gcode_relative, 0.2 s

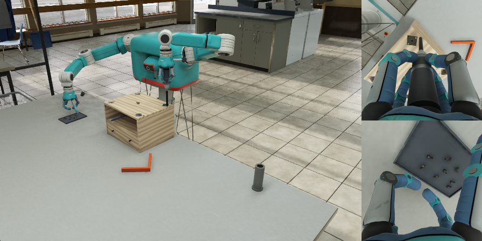R 523 -333 805, 0 0 -100, 99 -16 0, 8, tips 0 -11 111, 91 0 113, 0 11 111, -93 0 111. L 358 351 1098, 1 2 -100, 5 100 2, 22, tips 0 16 122, 17 0 122, 0 -20 122, -19 0 122. Base. Camera 1450 1383 1588, -68 -59 -43, -65 76 0

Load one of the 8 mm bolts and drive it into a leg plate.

T2 G91 G1 X-0.1 Y0.2 Z-4.4 A0.0 B0.0 C0.0 S7.8
